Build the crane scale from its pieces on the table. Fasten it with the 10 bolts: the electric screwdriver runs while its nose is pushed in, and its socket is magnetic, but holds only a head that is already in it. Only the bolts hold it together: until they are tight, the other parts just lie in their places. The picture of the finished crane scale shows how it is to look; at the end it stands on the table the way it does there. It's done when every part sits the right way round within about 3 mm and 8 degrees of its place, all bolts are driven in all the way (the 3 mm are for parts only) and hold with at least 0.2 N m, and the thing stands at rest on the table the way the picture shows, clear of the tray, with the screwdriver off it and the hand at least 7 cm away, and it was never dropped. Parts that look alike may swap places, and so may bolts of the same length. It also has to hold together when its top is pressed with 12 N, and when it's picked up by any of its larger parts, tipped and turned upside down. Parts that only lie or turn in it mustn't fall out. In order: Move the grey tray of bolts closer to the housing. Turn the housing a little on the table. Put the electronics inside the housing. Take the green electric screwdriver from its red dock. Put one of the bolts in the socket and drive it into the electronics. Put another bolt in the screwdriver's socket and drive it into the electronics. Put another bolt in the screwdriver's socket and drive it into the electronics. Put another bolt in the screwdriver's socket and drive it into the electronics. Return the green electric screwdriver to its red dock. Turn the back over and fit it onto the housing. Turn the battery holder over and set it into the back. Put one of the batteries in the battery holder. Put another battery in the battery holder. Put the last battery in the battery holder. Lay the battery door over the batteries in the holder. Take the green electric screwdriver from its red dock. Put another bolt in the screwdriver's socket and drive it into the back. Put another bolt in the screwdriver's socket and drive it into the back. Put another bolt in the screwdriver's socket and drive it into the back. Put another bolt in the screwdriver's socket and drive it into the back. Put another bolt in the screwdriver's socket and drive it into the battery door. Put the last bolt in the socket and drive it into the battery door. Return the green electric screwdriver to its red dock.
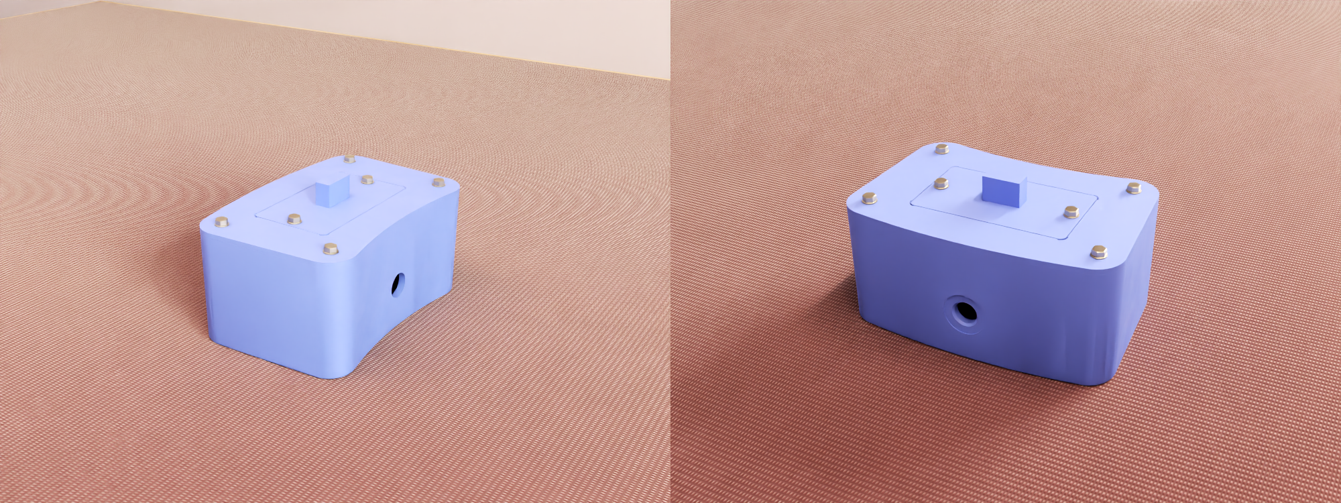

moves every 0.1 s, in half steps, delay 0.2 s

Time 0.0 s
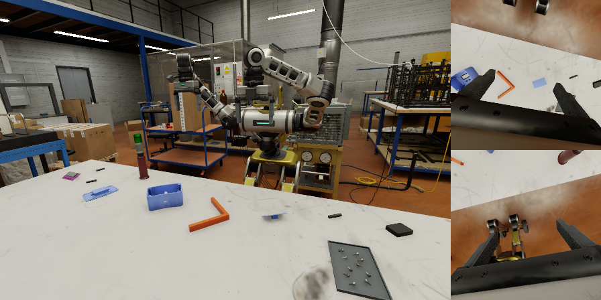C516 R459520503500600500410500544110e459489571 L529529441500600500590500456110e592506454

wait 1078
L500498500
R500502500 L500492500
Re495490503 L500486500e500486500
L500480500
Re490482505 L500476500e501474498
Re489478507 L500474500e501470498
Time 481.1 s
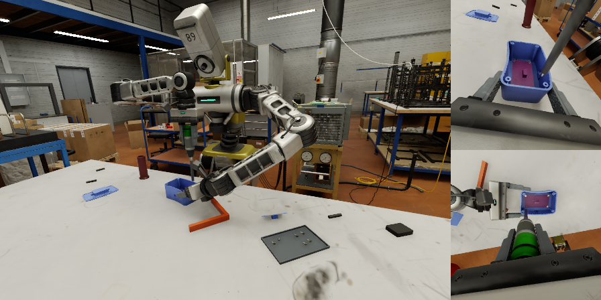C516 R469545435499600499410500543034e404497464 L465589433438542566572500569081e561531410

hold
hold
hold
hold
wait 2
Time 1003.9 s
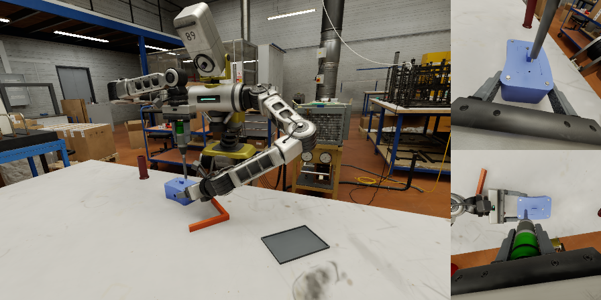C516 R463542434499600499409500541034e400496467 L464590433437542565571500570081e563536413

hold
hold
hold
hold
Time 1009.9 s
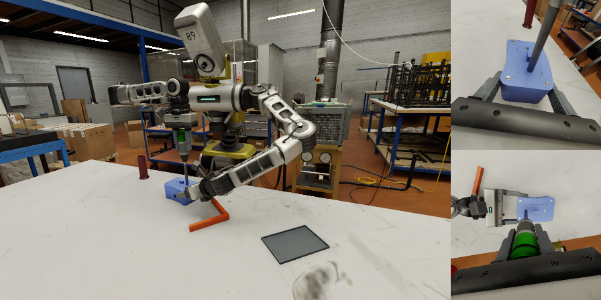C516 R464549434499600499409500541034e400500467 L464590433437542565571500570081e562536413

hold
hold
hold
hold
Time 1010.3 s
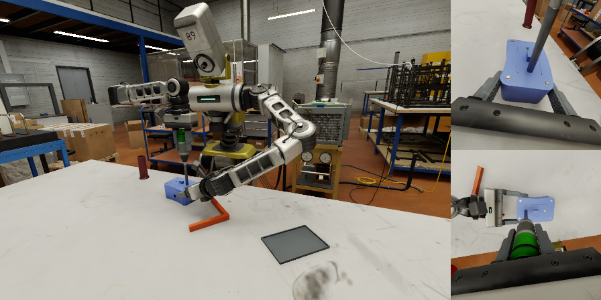C516 R464549434499600499409500541034e400500467 L464590433437542565571500570081e562536413

R500508500
hold
hold
hold
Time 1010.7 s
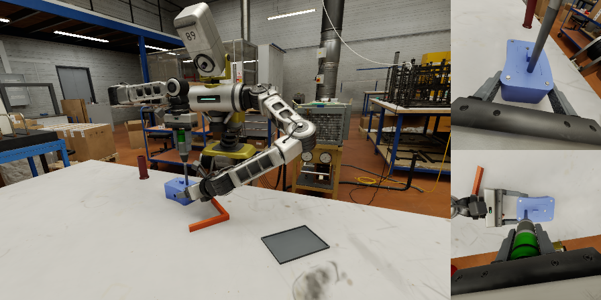C516 R464549434499600499409500541034e400500467 L464590433437542565571500570081e562536413

hold
R498508499
hold
hold
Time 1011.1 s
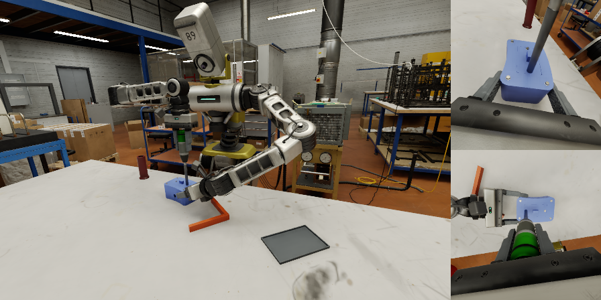C516 R464549434499600499409500541034e400500467 L464590433437542565571500570081e562536413

R500508500
hold
hold
hold
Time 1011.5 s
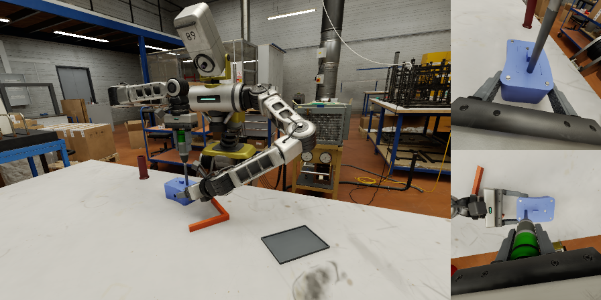C516 R464549434499600499408500540034e400500467 L464590433437542565571500570081e562536413

hold
Re501540496
hold
hold
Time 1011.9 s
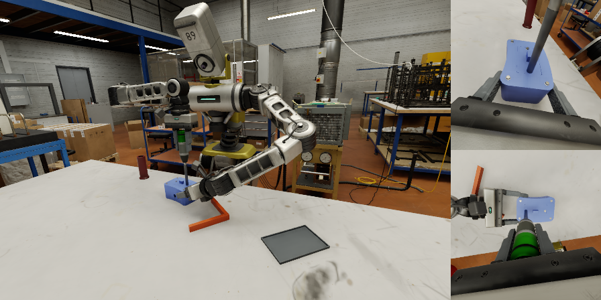C516 R464549434499600499409500541034e400503466 L464590433437542565571500570081e562536413

hold
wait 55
R498502499
R498494499
R499480502
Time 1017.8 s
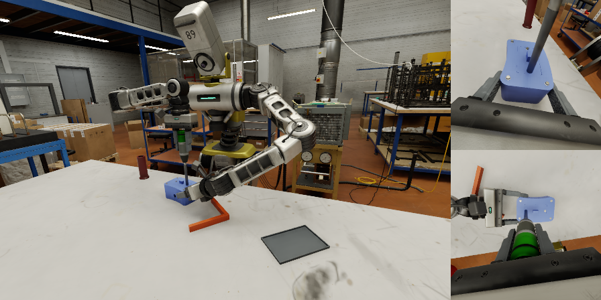C516 R464549434499600499409500541034e400505466 L464590433437542565571500570081e562536413

R495462506500502500500e496472505
R480450517500506500500e483450517
R466456531500510500500 L500506500500500500519
R447468547500516500500
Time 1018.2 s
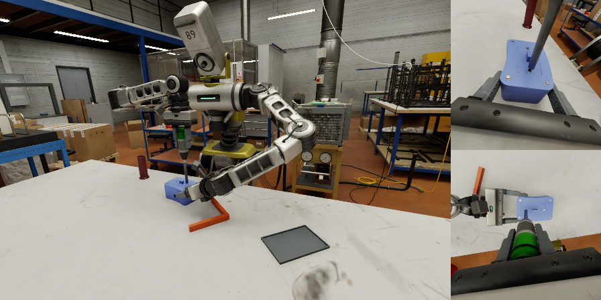C516 R463544435499600499409500542034e398499468 L464590433437542565571500570081e562536413

R435478558500520500500
R427484564500522500500
R426484568503524500500e435492576 L502498501
R425484570503524500500 L508494494
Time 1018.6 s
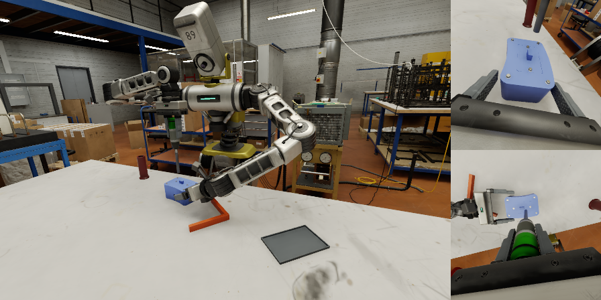C516 R451538445499600498415501553034e386497479 L464590433437542565571500570100e562536413

R425482567502524501500 L516486485
R423484569502524501500 L525478474
R422484567500522500500 L534470466
R422484567500522500500 L547472464
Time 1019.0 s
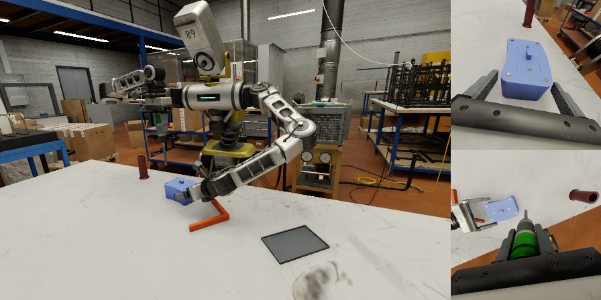C516 R435534460499600499426500567034e374496499 L466588431437542565571500570100e565534414

R422484567502524501500 L556476461
R423484566502524501500 L568484460
R427486564502522501500 L576492460
R428488563501522498500 L576498463
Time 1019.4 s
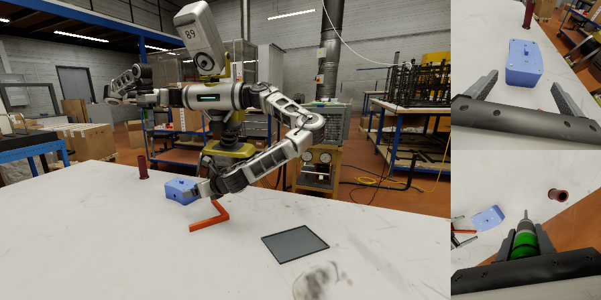C516 R419531474499600499439500579034e368498524 L477583423437542565571500570100e573529415

R430488561500522500500 L570500465
R439496553502520501500 L550498472
R454506542502514501500 L530500483
R471514525500508500500 L514502493
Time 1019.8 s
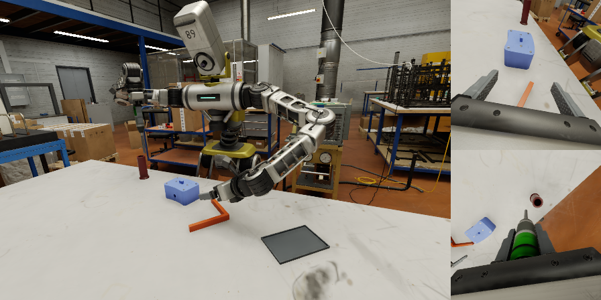C516 R404529488499600499452501588034e370502547 L492582415436542564571500570100e580527418

R487516510
R496512502
R500504500
hold
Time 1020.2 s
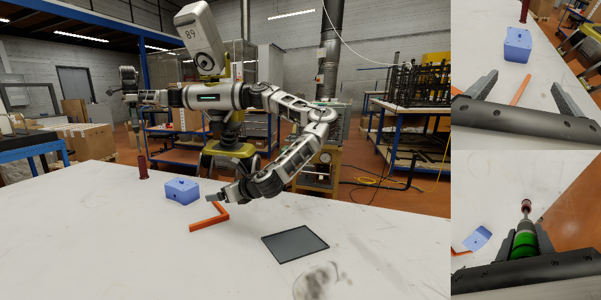C516 R398532492499600499457500590034e372503555 L495582413437542565571500570100e580527419

hold
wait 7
R500502500
R500508500
R500522500
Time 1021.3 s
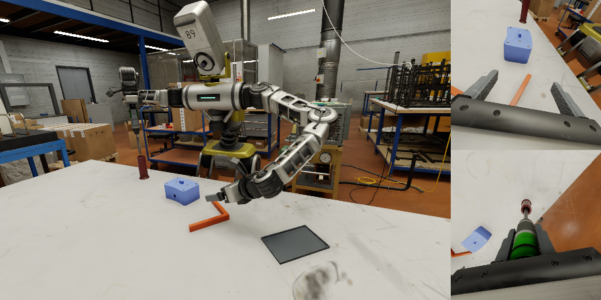C516 R398532492499600499457500590034e372503555 L495582413437542565571500570100e580527419

R502536501
R500552503
R499560502
R500564500
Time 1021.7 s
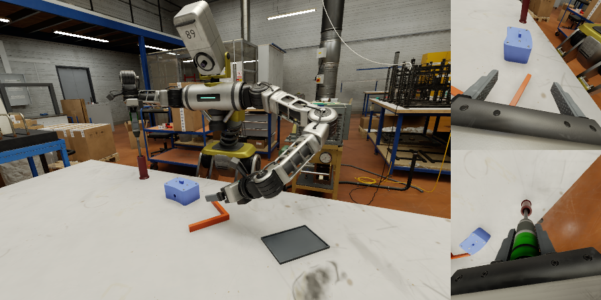C516 R398539492499600499457500590034e373504558 L495582413437542565571500570100e580527419

R501566498
R500558500
R500544500
R500528500
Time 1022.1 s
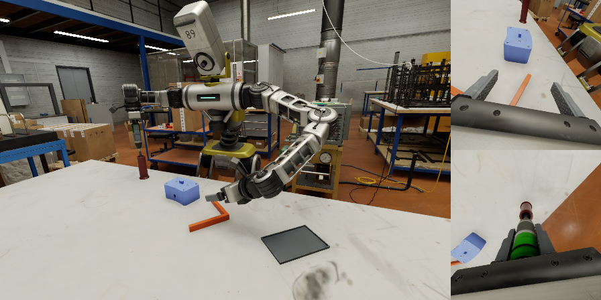C516 R398553492499600499457500590034e375504561 L495582413437542565571500570100e580527419

R500516500
R500508500
hold
hold
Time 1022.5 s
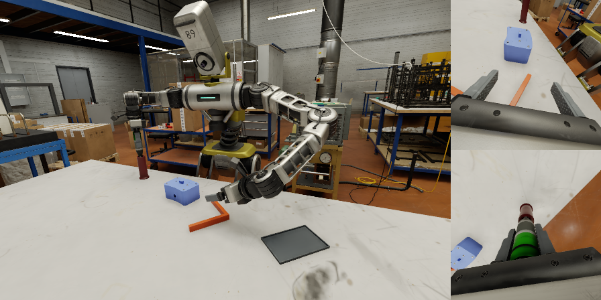C516 R398559492499600499457500590034e375504561 L495582413437542565571500570100e580527419

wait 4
R502500501
R503502503
R503506503
R502508501
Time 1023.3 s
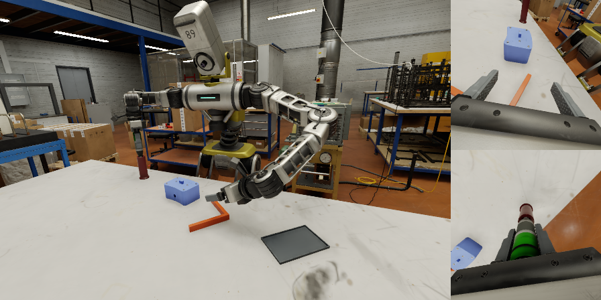C516 R398560492499600499457500590034e375504561 L495582413437542565571500570100e580527419

R500508500
R500508500
hold
hold
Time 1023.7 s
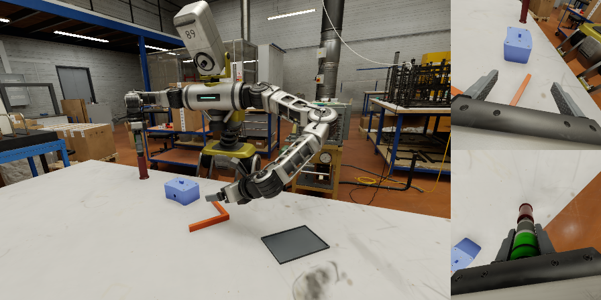C516 R399562493499600499457500590034e375505561 L495582413437542565571500570100e580527419

R500500500
hold
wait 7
R502500501502500501525
hold
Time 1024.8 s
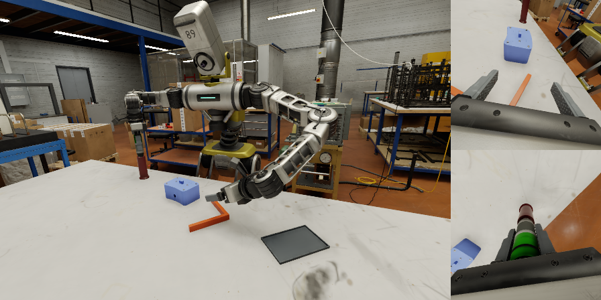C516 R399562492499600499457500590034e375505561 L495582413437542565571500570100e580527419

hold
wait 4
R500494500
R500486500
R500470500
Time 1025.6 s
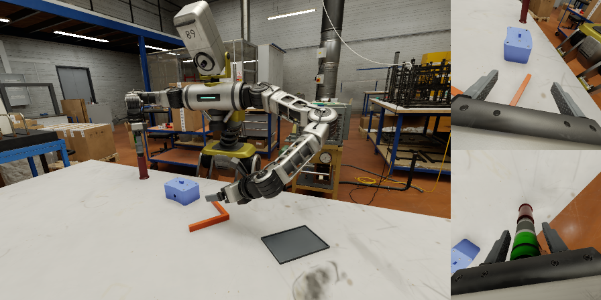C516 R399562493499600500457500590059e375505561 L495582413437542565571500570100e580527419

R500454500
R500444500
R500440500
R500440500
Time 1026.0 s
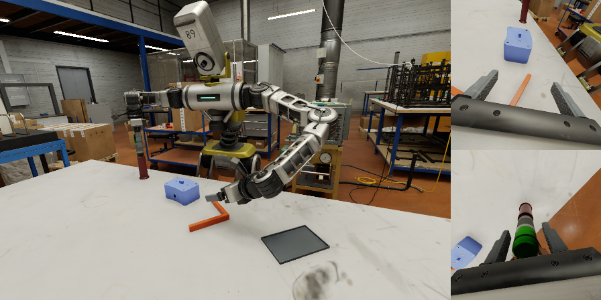C516 R399554493499600500457500590059e375504560 L495582413437542565571500570100e580527419

R498440499
R497444500
R498450499
R500464500
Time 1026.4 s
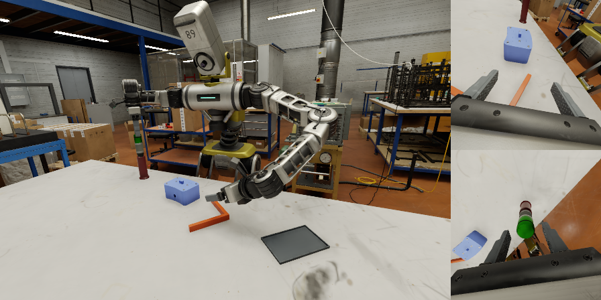C516 R399541493499600499457500590059e373504558 L495582413437542565571500570100e580527419

R500478500
R500490500
R500496500
hold
